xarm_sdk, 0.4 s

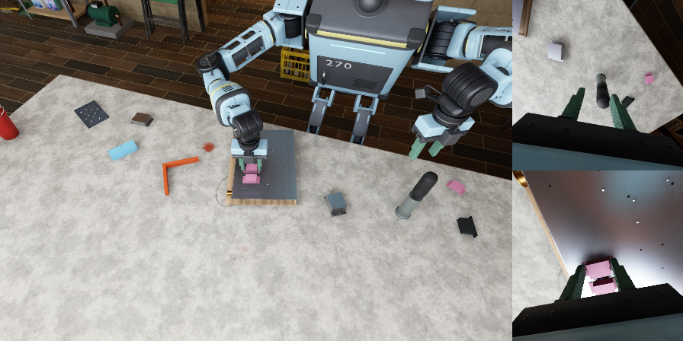R 543 -240 52, -1 0 -100, -28 96 0, 47. L 502 232 263, 0 0 -100, -52 85 0, 46. Base. Camera 1098 10 857, -55 -23 -81, -34 94 -3
right.set_servo_cartesian([543.4, -239.8, 51.7, 179.9, -0.6, -163.6])
right.set_gripper_position(360)
left.set_servo_cartesian([501.9, 231.8, 262.8, -179.9, -0.1, -148.5])
left.set_gripper_position(353)
base.move(0.0, 0.0, 0.0)

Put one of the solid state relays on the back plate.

right.set_servo_cartesian([543.9, -239.2, 62.3, 179.9, -0.6, -162.1])
right.set_gripper_position(352)
left.set_servo_cartesian([505.9, 281.3, 261.4, -179.9, 0.0, -150.8])
left.set_gripper_position(471)
base.move(0.0, -0.2, 0.0)
